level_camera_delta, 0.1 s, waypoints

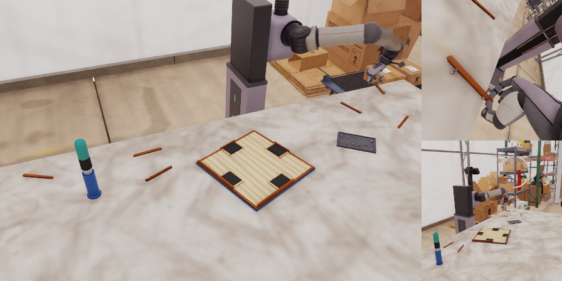R 825 914 1644, 25 97 1, -97 25 -4, 0, tips 15 30 90, 16 49 91, 6 38 53, -9 36 46. Base. Camera 914, 0 61 79, 100 0 0

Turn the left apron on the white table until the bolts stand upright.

R502497500501502468499t501508496i501492496m500500500r500500500 B500500500
